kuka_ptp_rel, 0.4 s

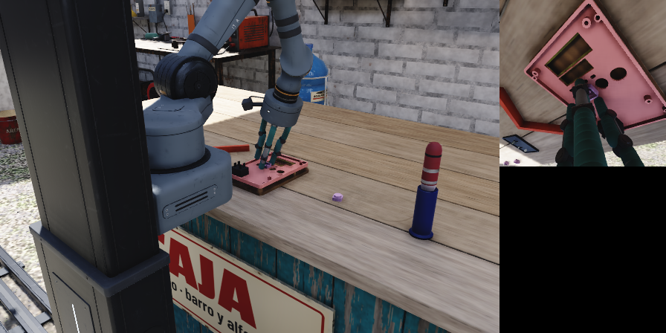R joints -36 49 33 128 33 35 -59, 472 129 802, -1 34 -94, -2 -94 -34, 35. Torso joints 692. Base. Camera -362 -597 1242, 67 63 -38, 68 -73 -2

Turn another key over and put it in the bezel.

PTP_REL {A1 2.92, A2 -1.15, A3 -4.71, A4 0.99, A5 -6.83, A6 2.09, A7 2.28}
GRIP(42.4)
